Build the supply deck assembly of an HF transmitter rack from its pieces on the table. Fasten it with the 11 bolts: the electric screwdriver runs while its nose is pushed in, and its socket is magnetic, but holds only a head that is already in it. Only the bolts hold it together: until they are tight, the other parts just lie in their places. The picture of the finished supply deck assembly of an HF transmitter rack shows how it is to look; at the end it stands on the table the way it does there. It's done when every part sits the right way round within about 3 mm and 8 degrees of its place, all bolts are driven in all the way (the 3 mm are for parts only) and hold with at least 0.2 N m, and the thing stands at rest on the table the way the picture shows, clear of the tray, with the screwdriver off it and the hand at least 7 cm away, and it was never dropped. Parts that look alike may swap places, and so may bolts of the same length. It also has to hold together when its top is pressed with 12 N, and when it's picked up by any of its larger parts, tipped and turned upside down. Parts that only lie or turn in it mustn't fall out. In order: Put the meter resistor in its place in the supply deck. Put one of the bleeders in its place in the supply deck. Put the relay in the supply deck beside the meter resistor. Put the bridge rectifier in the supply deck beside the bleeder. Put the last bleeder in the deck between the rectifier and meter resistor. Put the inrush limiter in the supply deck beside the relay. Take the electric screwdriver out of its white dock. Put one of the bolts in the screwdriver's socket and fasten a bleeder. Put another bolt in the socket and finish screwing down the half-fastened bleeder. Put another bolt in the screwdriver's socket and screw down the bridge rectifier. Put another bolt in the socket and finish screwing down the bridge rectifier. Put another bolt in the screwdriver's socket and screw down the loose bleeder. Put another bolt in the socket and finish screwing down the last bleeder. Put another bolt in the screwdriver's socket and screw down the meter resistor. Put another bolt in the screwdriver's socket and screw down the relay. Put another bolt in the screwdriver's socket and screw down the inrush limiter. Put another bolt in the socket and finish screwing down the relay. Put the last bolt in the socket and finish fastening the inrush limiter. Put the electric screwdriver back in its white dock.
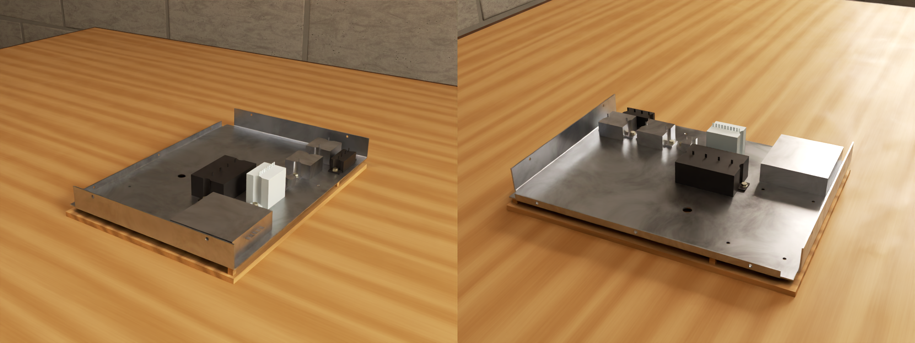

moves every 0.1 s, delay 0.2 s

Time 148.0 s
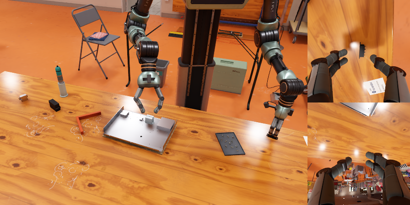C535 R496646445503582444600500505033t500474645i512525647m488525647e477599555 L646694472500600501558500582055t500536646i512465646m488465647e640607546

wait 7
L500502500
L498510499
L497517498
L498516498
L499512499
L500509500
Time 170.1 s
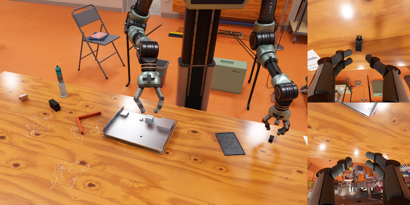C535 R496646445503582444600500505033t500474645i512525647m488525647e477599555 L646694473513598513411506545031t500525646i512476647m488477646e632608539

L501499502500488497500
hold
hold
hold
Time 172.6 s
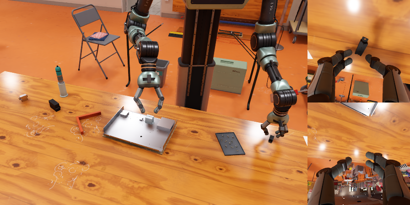C535 R496646445503582444600500505033t500474645i512525647m488525647e477599555 L646702474513598516403509522031t500525646i512476647m488477646e632608535

hold
hold
hold
hold
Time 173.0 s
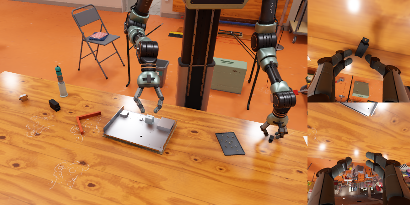C535 R496646445503582444600500505033t500474645i512525647m488525647e477599555 L647704475513598516403509522030t500524645i512476647m488477646e632608534

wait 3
Lt500495500i500505500m500505500
L501502502
Li500505500
Lt500495500i500505500m500505500
Lt500495500i500505500m500505500
Lt500495500i500505500m500505500
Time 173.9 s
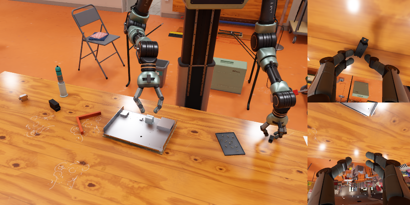C535 R496646445503582443600500505033t500474645i512525647m488525647e477599555 L646704475512598516403509522023t500522646i512481647m488482646e632608535

Lt500494500i500506500m500505500
L504502501t500494499i500506500m500505500
Lt500493499i500506500m500505500
Lt500498499i500501499m500505500
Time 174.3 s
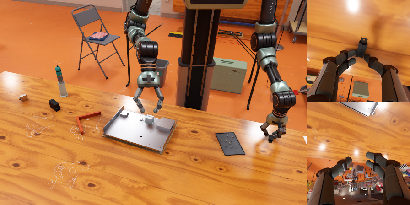C535 R496646445503582443600500505033t500474645i512525647m488525647e477599555 L646704475512598516403508522017t500521646i512486647m488487647e632608535

Li500500499m500505500
Lt500498499i500503499m500501500
Lt500494499i500506499m500501499
Lt500491497i500508498m500503498
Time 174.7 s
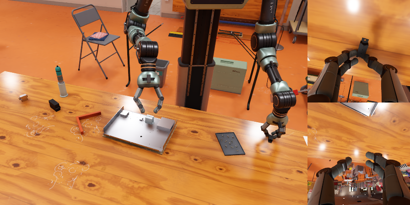C535 R496646445503582444600500505033t500474645i512525647m488525647e477599555 L646704475512598516403509522012t500520646i512488647m488493647e633608534

Li500506498
hold
Li500506498
hold
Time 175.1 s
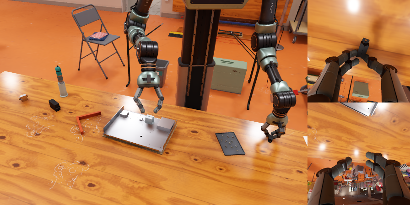C535 R496646445503582444600500505033t500474645i512525647m488525647e477599555 L646704475512598516403509522008t500518645i512490647m488496645e632608534

hold
Lt500493498
L502500501
L502492502
L502481502i500507497
L500470501
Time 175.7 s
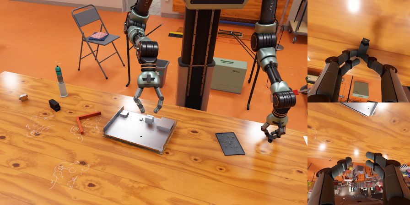C535 R496646445503582444600500505033t500474645i512525647m488525647e477599555 L647704475513598516403509522008t500517645i512489647m488496645e633608535

L500465501
L500468501i500509497
L500475501
L500485501
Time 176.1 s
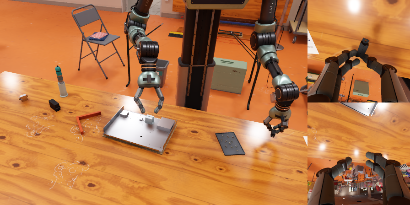C535 R496645445503582444600500505033t500474645i512525647m488525647e477599555 L647691475513598516403510522008t500517645i512489647m488496645e634608541

hold
Li500509496
hold
hold
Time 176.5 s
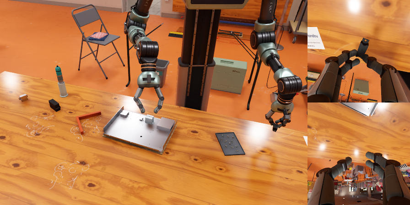C535 R496646445503582444600500505033t500474645i512525647m488525647e477599555 L647686475513598516403509522008t500517645i512489648m488496645e634608542

hold
hold
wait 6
Lt500495499
hold
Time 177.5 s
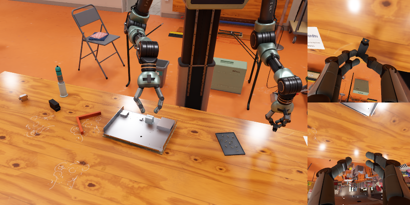C535 R496646445503582444600500505033t500474645i512525647m488525647e477599555 L647686475513598516403509522008t500517645i512489647m488496645e634608542

hold
Lt500494498
hold
hold
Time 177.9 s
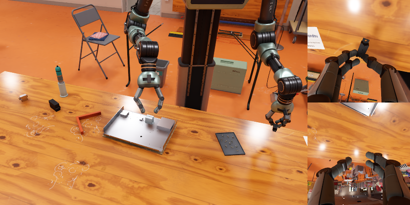C535 R496646445503582444600500505033t500474645i512525647m488525647e477599555 L647686475513598516403509522008t500517646i512489647m488496645e634608542

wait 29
B499497499
B498491497
L499499501 B497484494
B495476491
B493468488
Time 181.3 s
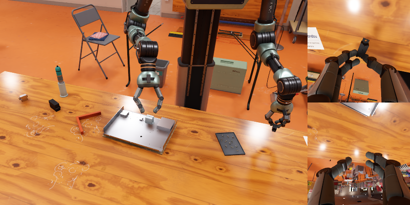C535 R494645445502583444600500505033t500474645i512525647m488525647e473599556 L645687475513598516403509523008t500517646i512489647m488496645e630608542

B492462485
B491456483
B489450480
B488445478
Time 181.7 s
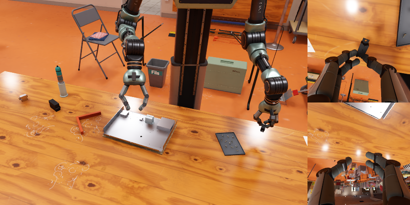C535 R475645450500582443600500501033t500474645i512525647m488525647e458599563 L627686474514598515404509526008t500517646i512489647m488496645e614608542

B487440477
B486435475
B485434474
B485432474
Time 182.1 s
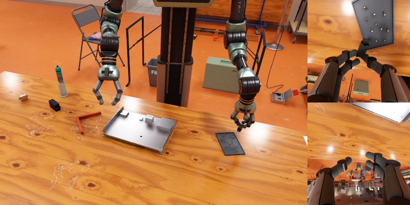C535 R445645461497583444600500494033t500474645i512525647m488525647e433599575 L598687474514598515406509532008t500517646i512489647m488496645e588608543

B485431473
B484430473
B484428472
B484430473
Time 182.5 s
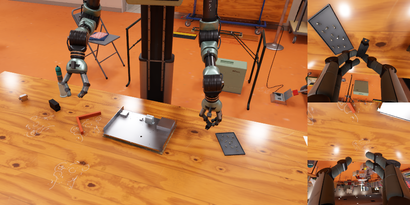C535 R407646476492583444599500486033t500474645i512525647m488525647e405599591 L561686477516598513409510540008t500517646i512489647m488496645e557608547

B485433473
B485433474
B486437476
B487441477
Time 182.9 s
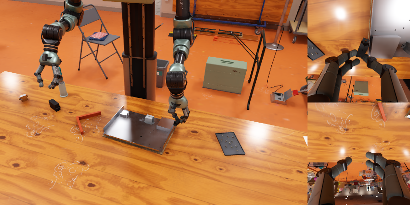C535 R371646495488582445598500478033t500474645i512525647m488525647e379599609 L524686484517598512412510547008t500517646i512489647m488496645e526608553

B488444478
B489449480
B490456483
B492463486
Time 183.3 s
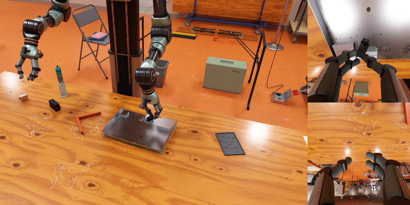C535 R342646513484582446596500472033t500474645i512525647m488525647e359599625 L495686491518598511416510553008t500517646i512489647m488496645e502608559

B494469488
L503500500500500501500 B495477491
B497484494
B498492496
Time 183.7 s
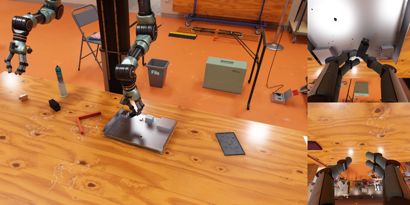C535 R326646524482582446595499468033t500474645i512525647m488525647e348599635 L477686497518598510418510556008t500517646i512489647m488496645e489608564

hold
hold
hold
hold
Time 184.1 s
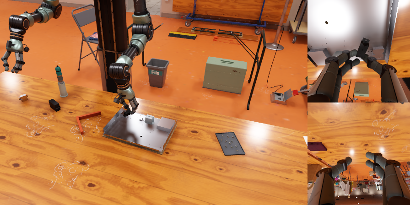C535 R322646527482582446594500467033t500474645i512525647m488525647e347599637 L473686498518598510419509557008t500517646i512489647m488496645e487608565

hold
L499499501
hold
hold
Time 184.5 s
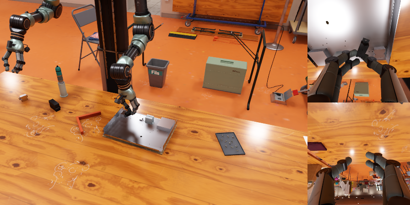C535 R323646527481582447594500467033t500474645i512525647m488525647e347599636 L474686498518598510418509557008t500517646i512489647m488496645e487608565

hold
hold
hold
hold
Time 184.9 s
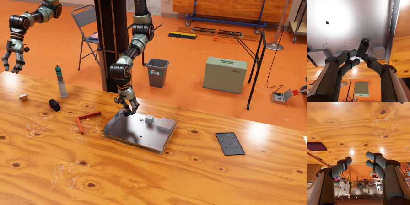C535 R323646527481582447594500467033t500474645i512525647m488525647e347599636 L474686498518598510418509557008t500517646i512489647m488496645e487608565

hold
hold
hold
hold
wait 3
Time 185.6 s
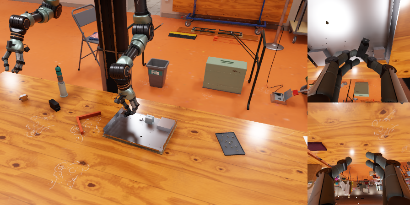C535 R323646527481582447594500467033t500474645i512525647m488525647e347599636 L473686498518598510418509557008t500517646i512489647m488496645e487608565

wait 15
L500500504500505501500
L500500508499512501500
L500500513498519501500
L500500516498525502500
L500500518498529502500
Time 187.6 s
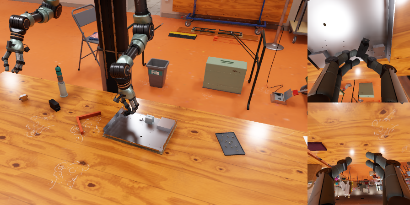C535 R323646527481583447594500467033t500474645i512525647m488525647e347599636 L473687499518598507426509566008t500517646i512489647m488496645e487608567

L500501519498532501500
L500501520497532500500
L499501520497531499500
L499501520498531498500
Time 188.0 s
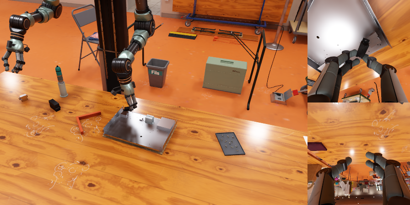C535 R323646527481582447594500467033t500474645i512525647m488525647e347599636 L473687507517599497461510591008t500517646i512489647m488496645e488607579

L500502518498530497500
L501507514498522498500
L500514508499513499500
L500516504499506500500
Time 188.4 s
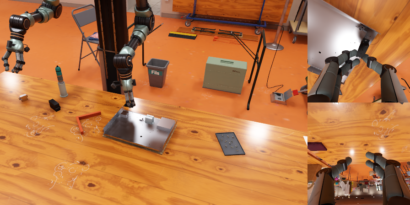C535 R323645527481582447594500467033t500474645i512525647m488525647e347599636 L473689515516598486506514599008t500517646i512489647m488496645e488603593

L501512501
L501506500500500500500
hold
hold
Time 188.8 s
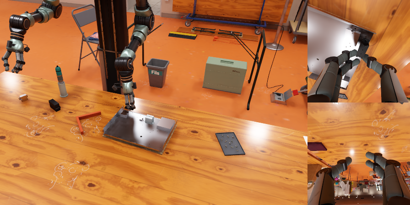C535 R323646527481582447594500467033t500474645i512525647m488525647e347599636 L473694515515598484511514598008t500517646i512489647m488496645e488603593

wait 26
L501500501
L501505500
L501511500501501500500
L500512500
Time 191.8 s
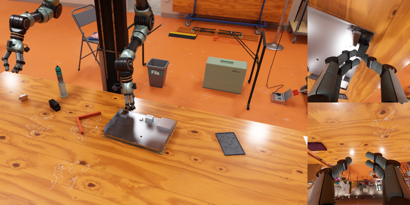C535 R323646527481582447594500467033t500474645i512525647m488525647e347599636 L473694515515598484511514598008t500517646i512489647m488496645e488603592

L500509500
L500505500i500509497
hold
Lt500496499m500501500
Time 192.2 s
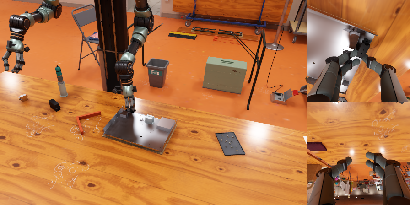C535 R323646527481582447594500467033t500474645i512525647m488525647e347599636 L473698515515598485512513598004t500515645i512492646m488496645e487604590

hold
hold
Lt500495499
Li500507498m500501500
hold
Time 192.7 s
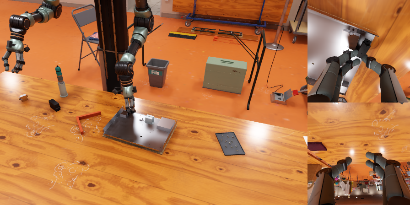C535 R323645527481582447594500467033t500474645i512525647m488525647e347599636 L473699515515598485512513598003t500515645i512492646m488497645e487604590

Lt500495498i500508497m500501500
Lm500501500
hold
hold
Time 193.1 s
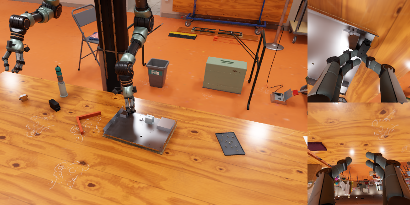C535 R323646527481582447594500467033t500474645i512525647m488525647e347599636 L473699515515598485512513598002t500514645i512492647m488498645e487604590

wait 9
Li500509497
hold
hold
hold
Li500508496
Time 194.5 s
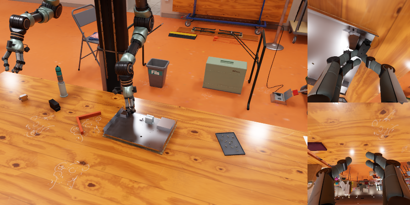C535 R323645527481582447594500467033t500474645i512525647m488525647e347599636 L473699515515598485512513598002t500514645i512492647m488498645e487604590

hold
hold
Li500508497
hold
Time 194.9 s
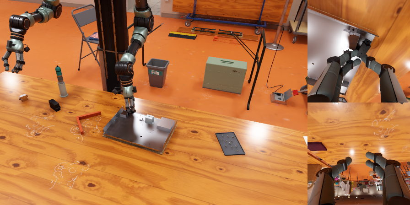C535 R323646527481582447594500467033t500474645i512525647m488525647e347599636 L473699515515598485512513598002t500514645i512492647m488498645e487604590

hold
hold
Li500509496
hold
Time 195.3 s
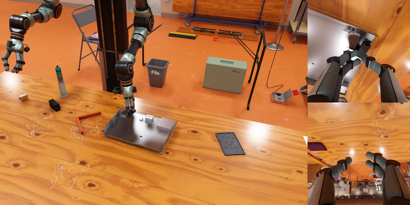C535 R323645527481582447594500467033t500474645i512525647m488525647e347599636 L473699515515598485512513598002t500514645i512492647m488498645e487604590

hold
Li500508497
hold
hold
Li500509496
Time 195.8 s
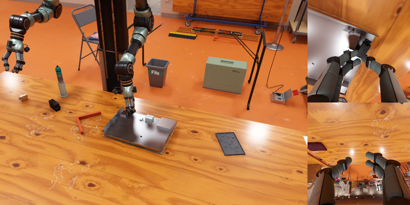C535 R323645527481582447594500467033t500474645i512525647m488525647e347599636 L473699515515598485512513598002t500514645i512492647m488498645e487604590

hold
hold
Li500508497
hold
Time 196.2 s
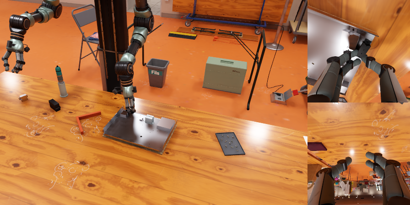C535 R323645527481582447594500467033t500474645i512525647m488525647e347599636 L473699515515598485512513598002t500514645i512492647m488498645e487604590

hold
Li500509496
hold
hold
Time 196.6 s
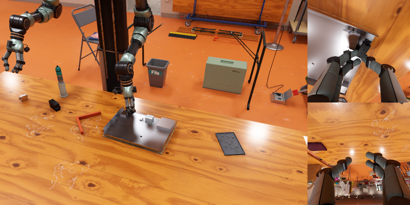C535 R323645527481582447594500467033t500474645i512525647m488525647e347599636 L473699515515598485512513598002t500514645i512492647m488498645e487604590

Li500508497
hold
hold
Li500509496
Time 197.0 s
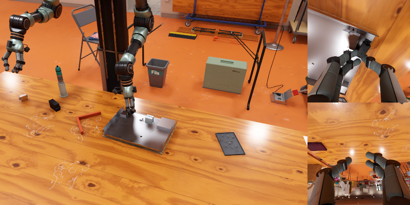C535 R323646527481582447594500467033t500474645i512525647m488525647e347599636 L473699515515598485512513598002t500514645i512492647m488498645e487604590

hold
hold
hold
hold
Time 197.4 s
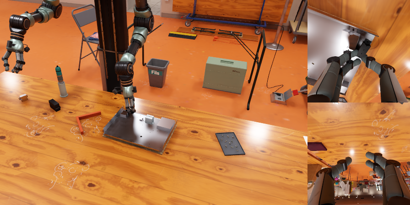C535 R323646527481582447594500467033t500474645i512525647m488525647e347599636 L473699515515598485512513598002t500514645i512492647m488498645e487604590

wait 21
L501500501500499501500
L501500501500496502500
L501500500501494504500
L501500500502494505500
L501500500501494505500
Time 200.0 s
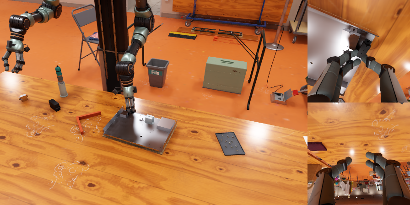C535 R323646527481582447594500467033t500474645i512525647m488525647e347599636 L473699515513598486506513599002t500514645i512492647m488498645e488604590

L501500500501494504500
L501500500501496503500
hold
hold
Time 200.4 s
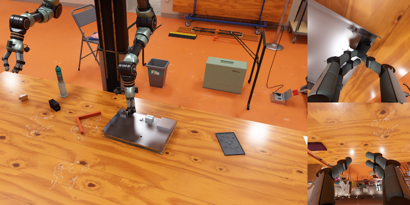C535 R323645527481582447594500467033t500474645i512525647m488525647e347599636 L473699515508599489498511599002t500514645i512492647m488498645e491604588

hold
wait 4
L501499501500499500500
hold
hold
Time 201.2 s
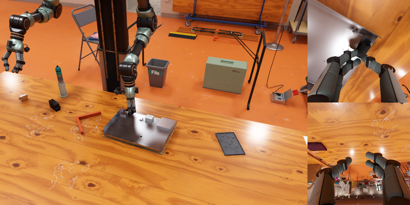C535 R323646527481582447594500467033t500474645i512525647m488525647e347599636 L473699515507599489497511599002t500514645i512492647m488498645e491604588

L500500500
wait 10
L501500500501499502500
L501501500
L501502500
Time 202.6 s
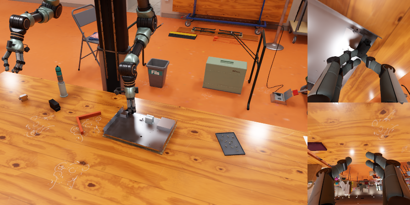C535 R323646527481582447594500467033t500474645i512525647m488525647e347599636 L473700515507599490497511599002t500514645i512492647m488498645e492604588

L500502501
L500501501
L500501500
Li500509496
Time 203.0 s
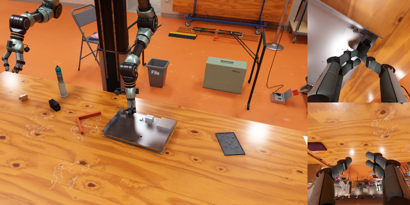C535 R323645527481582447594500467033t500474645i512525647m488525647e347599636 L473700515506599490496510599002t500514645i512492647m488498645e492604587

L501500500
hold
L502500501
L501500502
hold
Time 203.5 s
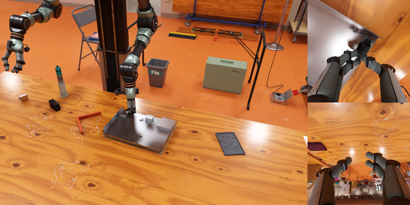C535 R323646527481582447594500467033t500474645i512525647m488525647e347599636 L473701515506599490496510599002t500514645i512493647m488498645e492604587

L500500501t500496499
hold
L500501500
hold
L501500500
hold
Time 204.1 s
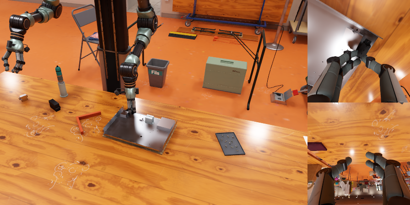C535 R323645527481582447594500467033t500474645i512525647m488525647e347599636 L473701515506599490496510599001t500514645i512493647m488498645e492604587

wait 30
Lt500497499i500507497
Lt500499500i500503499
Lt500501500i500499500m500499500
Lt500502500i500498500m500498500
Lt500504500i500497500m500496500
Lt500505500i500496500m500495500
L500500501t500509500i500490500m500487501
